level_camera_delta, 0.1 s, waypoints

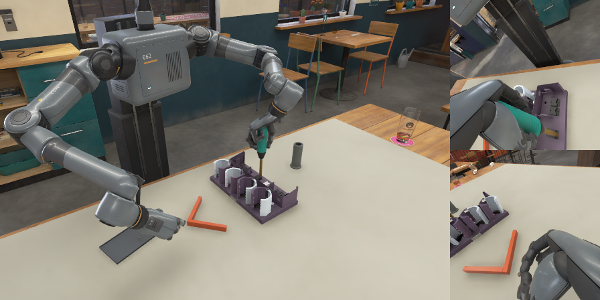R -167 656 686, 5 67 74, 89 30 -34, 0, tips 17 38 107, 24 50 109, 6 44 67, -13 41 60. L 131 563 980, 9 99 -10, 97 -11 -19, 28, tips 17 -26 123, 26 -70 124, 6 -69 124, -14 -43 56. Base. Camera 731, -1 51 86, 100 1 0

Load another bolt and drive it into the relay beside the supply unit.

R532489510518515501501t501502499i500498499m500500500r500500500 L500505501500499500485t502474492i501514497m499512496r500501501 B500500500
